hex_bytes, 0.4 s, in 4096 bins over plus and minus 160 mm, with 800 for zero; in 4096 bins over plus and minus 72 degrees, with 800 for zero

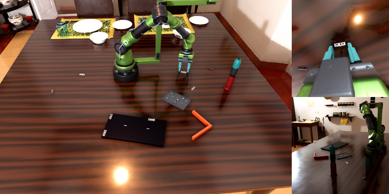R 256 849 1128, -3 99 -12, -97 0 24, 46. Camera 865, 0 70 71, 100 0 0

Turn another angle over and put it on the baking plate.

7FC80482C800800800836
